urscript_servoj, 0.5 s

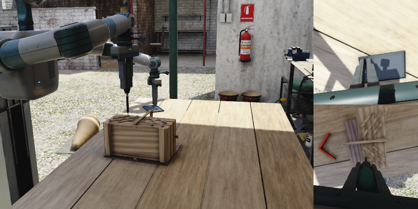R joints 101 22 -83 107 -77 97 -73, 527 -33 1053, 0 0 -100, -34 -94 0, 32. L joints 53 82 -69 87 -94 74 -142, 474 672 788, -1 0 -100, 56 -83 0, 7. Torso joints 671. Base. Camera 962 -1292 1329, -23 94 -26, 97 23 -2
servoj([1.7546, 0.3792, -1.4523, 1.8705, -1.3520, 1.6920, -1.2750]) # right
rq_move(191) # right
servoj([0.9232, 1.4366, -1.1973, 1.5139, -1.6393, 1.2956, -2.4732]) # left
rq_move(241) # left
set_torso([0.671])
set_base([0.000, 0.000, 0.0000])

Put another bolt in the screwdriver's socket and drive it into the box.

servoj([1.7459, 0.3801, -1.4572, 1.8759, -1.3618, 1.6862, -1.2721]) # right
rq_move(210) # right
rq_move(238) # left
set_base([0.000, 0.000, -0.0003])
